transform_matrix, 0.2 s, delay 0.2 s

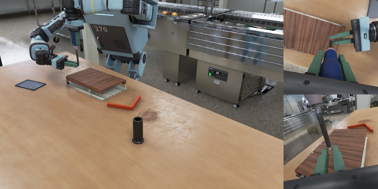R 480 7 120, -25 96 -16, 97 25 0, 12. L 476 19 251, 0 0 -100, -21 -98 0, 34. Base. Camera 1590 935 619, -81 -38 -44, -42 91 0
right matrix: -0.035 0.968 -0.248 0.480 0.152 0.250 0.956 0.007 0.988 -0.004 -0.156 0.120; gripper: 0.012
left matrix: 0.977 -0.215 -0.004 0.476 -0.215 -0.977 0.002 0.019 -0.004 -0.001 -1.000 0.251; gripper: 0.034
base: 0.000 0.000 0.000

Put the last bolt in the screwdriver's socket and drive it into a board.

right matrix: -0.034 0.970 -0.239 0.485 0.152 0.242 0.958 -0.008 0.988 -0.004 -0.156 0.122
left matrix: 0.977 -0.214 -0.003 0.468 -0.214 -0.977 0.002 0.020 -0.003 -0.001 -1.000 0.263; gripper: 0.020
